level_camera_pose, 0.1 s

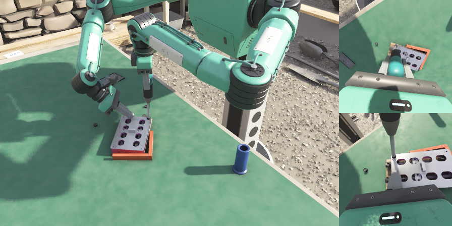R -147 720 962, 73 69 -2, -1 -2 -100, 0. L -77 567 944, 1 99 10, 3 10 -99, 33. Base. Camera 1527, 0 59 80, 100 0 0
R463680491573569498499498400000 L481642486501599510503510401033 B500500500

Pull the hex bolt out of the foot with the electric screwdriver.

R463680491572569498498499400000 L481642486502599510503510401023
